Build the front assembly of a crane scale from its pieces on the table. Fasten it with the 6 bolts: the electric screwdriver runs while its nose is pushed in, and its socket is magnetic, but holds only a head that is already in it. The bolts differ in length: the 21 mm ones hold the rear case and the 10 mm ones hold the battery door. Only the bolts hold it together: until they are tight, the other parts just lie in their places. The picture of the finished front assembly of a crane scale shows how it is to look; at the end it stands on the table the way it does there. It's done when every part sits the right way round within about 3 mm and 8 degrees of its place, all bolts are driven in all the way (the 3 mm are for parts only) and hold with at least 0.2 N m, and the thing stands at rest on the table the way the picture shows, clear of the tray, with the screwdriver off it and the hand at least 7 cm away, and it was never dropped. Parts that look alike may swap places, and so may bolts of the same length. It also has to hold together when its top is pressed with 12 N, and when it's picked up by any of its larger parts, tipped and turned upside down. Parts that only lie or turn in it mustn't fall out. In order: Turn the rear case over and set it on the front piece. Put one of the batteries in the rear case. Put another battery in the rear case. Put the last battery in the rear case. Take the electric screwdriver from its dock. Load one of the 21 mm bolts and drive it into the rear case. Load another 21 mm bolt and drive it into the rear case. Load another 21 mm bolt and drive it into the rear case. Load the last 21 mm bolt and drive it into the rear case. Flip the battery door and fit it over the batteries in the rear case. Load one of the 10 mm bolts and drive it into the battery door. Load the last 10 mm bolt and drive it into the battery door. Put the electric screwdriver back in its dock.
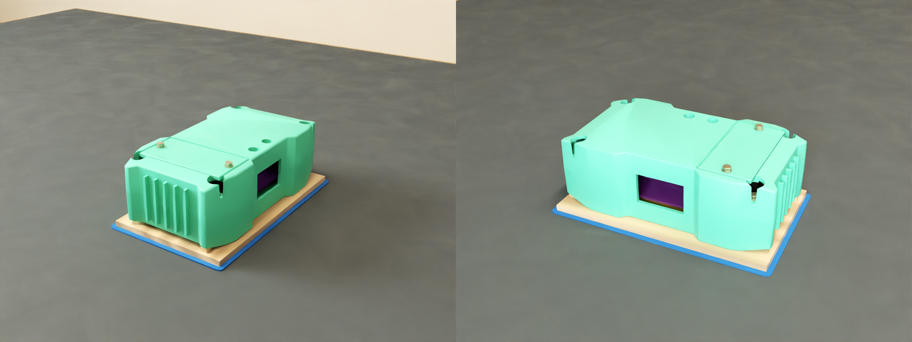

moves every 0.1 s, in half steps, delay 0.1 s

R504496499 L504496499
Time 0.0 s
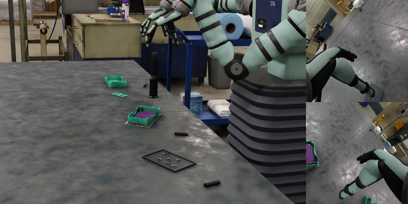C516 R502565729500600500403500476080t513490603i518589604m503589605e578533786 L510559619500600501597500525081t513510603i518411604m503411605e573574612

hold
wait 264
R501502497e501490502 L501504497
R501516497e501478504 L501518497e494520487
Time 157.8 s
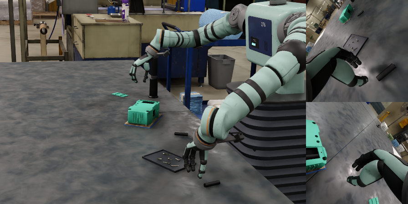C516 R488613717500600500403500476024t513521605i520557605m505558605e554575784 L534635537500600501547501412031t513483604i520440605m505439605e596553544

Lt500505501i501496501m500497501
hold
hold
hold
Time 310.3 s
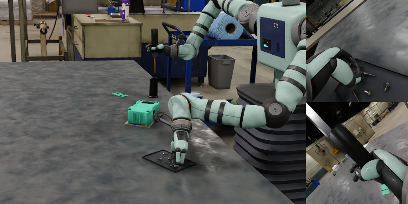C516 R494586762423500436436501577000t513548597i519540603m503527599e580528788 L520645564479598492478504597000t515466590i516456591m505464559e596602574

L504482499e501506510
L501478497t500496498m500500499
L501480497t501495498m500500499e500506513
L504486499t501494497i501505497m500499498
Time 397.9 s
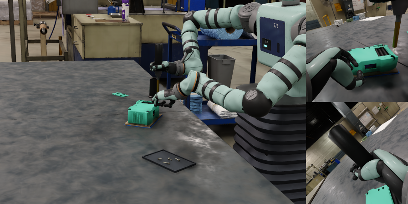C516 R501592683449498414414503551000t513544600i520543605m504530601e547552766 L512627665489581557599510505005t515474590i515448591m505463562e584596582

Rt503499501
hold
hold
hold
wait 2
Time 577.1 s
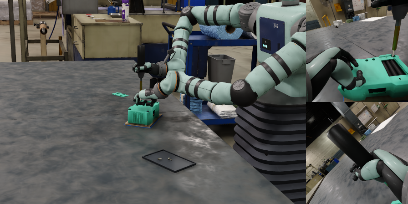C516 R484595688450499414414505550000t513546599i520542604m504529601e543546762 L494628671489581558599511505005t515474590i515448592m505464562e576592595

R504506499
hold
hold
R502496499
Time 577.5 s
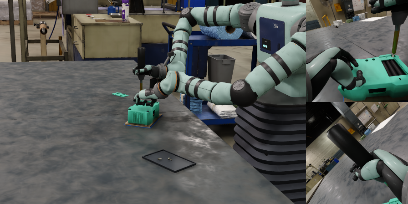C516 R484597688450499414414505550000t513546599i520542604m504529601e543548761 L494628671489581558599511505005t515474590i515448592m505464562e576592595

Rt500496502
hold
hold
hold
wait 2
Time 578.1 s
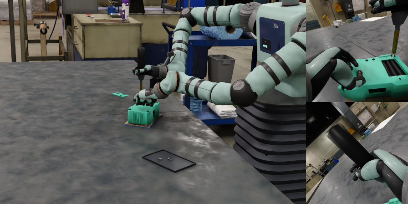C516 R484597688450499414414505550000t513546599i520541604m504529601e543548761 L494628671489581558599511505005t515474590i515448592m505464562e576592595

hold
hold
hold
hold
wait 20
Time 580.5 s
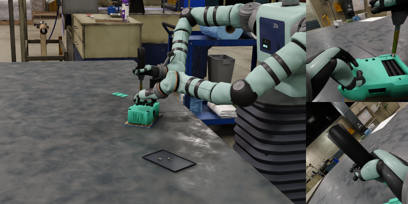C516 R484597688450499414414505550000t513546599i520541604m504529601e543548761 L494628671489581558599511505005t515474590i515448592m505464562e576592595

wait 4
Rt499496503
hold
Rt499496502
hold
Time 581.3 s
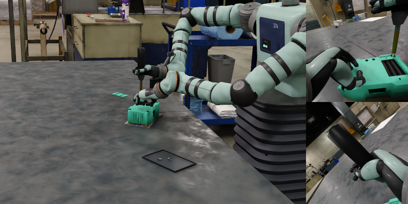C516 R484597688450499414414505550000t513546599i520542604m504529601e543548761 L494628671489581558599511505005t515473590i515448592m505464562e576592595

hold
hold
hold
hold
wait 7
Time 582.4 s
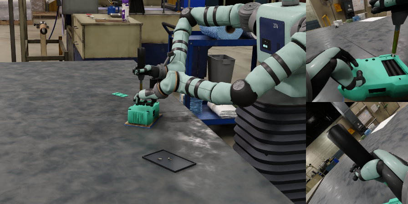C516 R484597688450499414414505550000t513546599i520542604m504529601e543548761 L494628671489581558599511505005t515474590i515448592m505464562e576592595

hold
Rm501504502
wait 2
Rm501505503
R502496499
hold
Rm501505504
hold
Rm501505503
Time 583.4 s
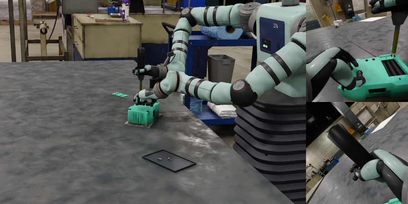C516 R484597688450499414414505550000t513546599i520541604m504530601e543548761 L494628671489581558599511505005t515474590i515448592m505464562e576592595

R504498499m501504502
R504504499
R502504499
hold
hold
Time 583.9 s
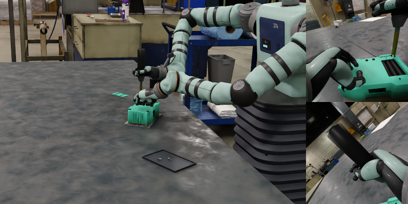C516 R484599688450499414414505550000t513545599i520541604m504529600e543549761 L494628671489581558599511505005t515474590i515448592m505464562e576592595

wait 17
Rm501505503
hold
hold
hold
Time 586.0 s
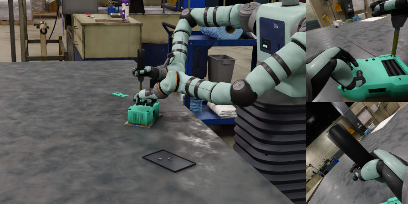C516 R484599688450499414414506550000t513545599i520541604m504530601e543549761 L494628671489581558599511505005t515473590i515448592m505464562e576592595

Rm501505503
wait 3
Rm501504503
hold
Ri499498499
hold
R503496497t500502500i499496498m500502501
R503502497t502513493i497490495m499497497
R504508499t504521486i495485492m498493494
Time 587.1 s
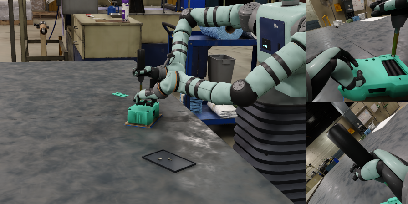C516 R484599688450499414414505550000t512546599i520541604m504530601e543549761 L494628671489581558599511505005t515474590i515448592m505464562e576592595

R504508499i496484492m498494496
R502506499t504518488m499494496
R502504499i496486493m499495496
R504502499i496486492
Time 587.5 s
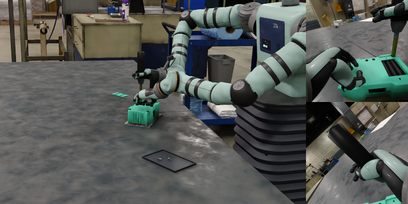C516 R484601688450499414414505550000t513549597i519540604m504527599e542551760 L494628671489581558599511505005t515473590i515448592m505464562e576592595

R504504499i496485492m499496497
R502506499
Ri496486493
Ri496486492
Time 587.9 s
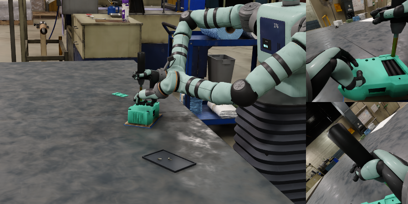C516 R484602688450500414414505550000t513549597i519540603m503527599e542551760 L494628671489581558599511505005t515474590i515448592m505464562e576592595

hold
R504502499
Ri496487493
R502502499
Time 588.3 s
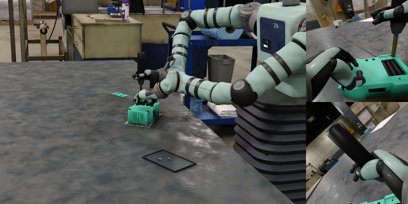C516 R484602688450500414414505550000t513549597i519539603m503527599e542551760 L494628671489581558599511505005t515474590i515448592m505464562e576592596

R502502499
hold
R504502499
hold
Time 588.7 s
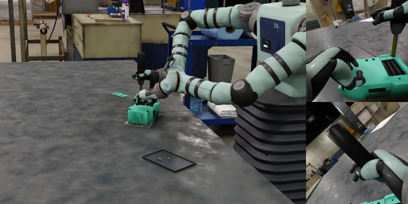C516 R484602688450500414414505550000t513549597i519539603m503527599e542551760 L494628671489581558599511505005t515473590i515448592m505464562e576592596

hold
R502502499
hold
hold
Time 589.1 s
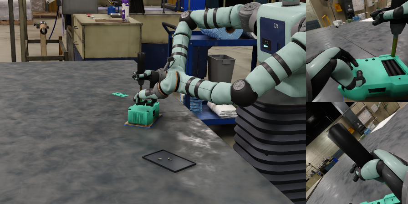C516 R484603688450500414414505550000t513549597i519539603m503527599e542551760 L494628671489581558599511505005t515474590i515448592m505464562e576592596

hold
hold
R504502499
hold
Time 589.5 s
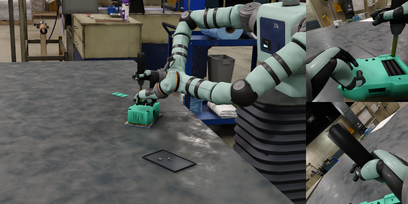C516 R484603688450500414414505550000t513549597i519539603m503527599e542551760 L494628671489581558599511505005t515473590i515448592m505464562e576592596

R502502499
hold
R503502501
hold
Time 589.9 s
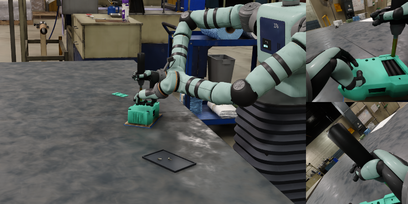C516 R484603688450500414414505550000t513549597i519539603m503527599e542552760 L494628671489581558599511505005t515474590i515448592m505464562e576592596

R502502499t503517488
hold
hold
R504502499
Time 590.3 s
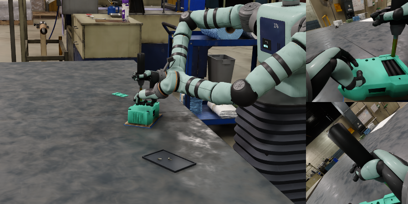C516 R484603688450500414414505550000t513549597i519539603m503527599e542552760 L494628671489581558599511505005t515474590i515448592m505464562e576592596

Rt503516489
R502502499
R502502499
hold
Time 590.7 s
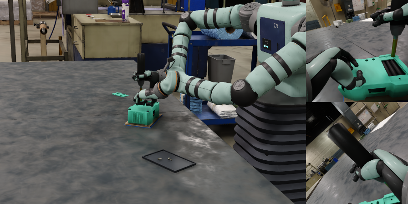C516 R484603688450500414414505550000t513549597i519539603m503527599e542552759 L494627671489581558599511505005t515473590i515448592m505464562e576592596

hold
hold
hold
hold
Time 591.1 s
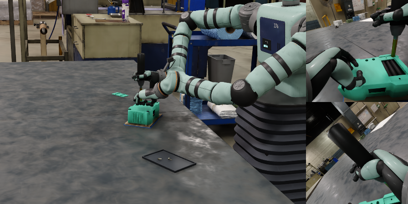C516 R484603688450500414414505550000t513549597i519539603m503527599e542552759 L494628671489581558599511505005t515474590i515448592m505464562e576592596

R502502499
hold
R504502499
hold
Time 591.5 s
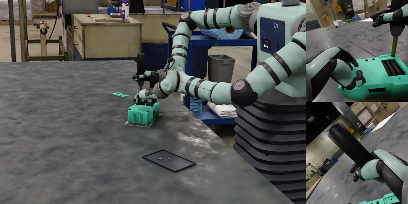C516 R484604688450500414414505550000t513549597i519539603m503527599e542552759 L494627671489581558599511505005t515474590i515448592m505464562e576592596

hold
R502502499
hold
hold
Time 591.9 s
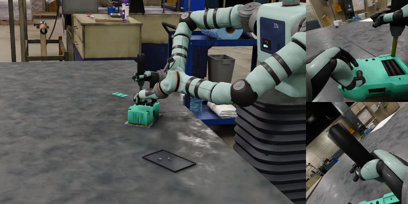C516 R484604688450500414414505550000t513549597i519539603m503527599e542552759 L494627671489581558599511505005t515473590i515448592m505464562e576592596

hold
hold
hold
hold
